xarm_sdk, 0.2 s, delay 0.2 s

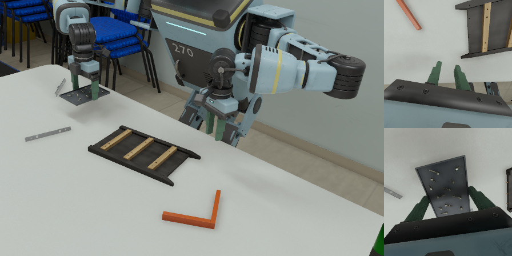R 422 -235 840, 0 0 -100, 1 100 0, 96. L 391 299 887, 0 0 -100, -26 -97 0, 31. Base. Camera 1224 819 1461, -70 -51 -50, -62 78 8
right.set_servo_cartesian([421.5, -235.0, 839.6, -179.8, -0.1, 179.6])
right.set_gripper_position(740)
left.set_servo_cartesian([390.8, 298.6, 887.0, 179.8, 0.0, -14.8])
left.set_gripper_position(242)
base.move(0.0, 0.0, 0.0)

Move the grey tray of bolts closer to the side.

right.set_servo_cartesian([418.7, -233.0, 795.7, -179.8, -0.2, 179.6])
right.set_gripper_position(663)
left.set_servo_cartesian([390.6, 298.7, 887.1, 179.8, 0.0, -14.8])
base.move(0.0, 0.2, 0.0)
